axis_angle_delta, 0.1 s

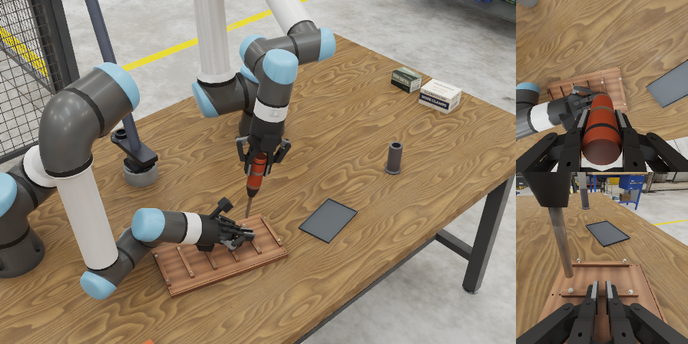R 428 47 43, 24 84 -49, 96 -27 0, 10. L 413 109 221, -9 -19 -98, 49 85 -21, 37. Camera 1312 -627 1140, -60 49 -63, 65 76 -2

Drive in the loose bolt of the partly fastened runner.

right position: 0.0 0.0 -0.5; rotation: -0.73 0.68 -0.10 0.7; gripper: 1.1
left position: -0.1 0.0 -0.1; gripper: 0.0
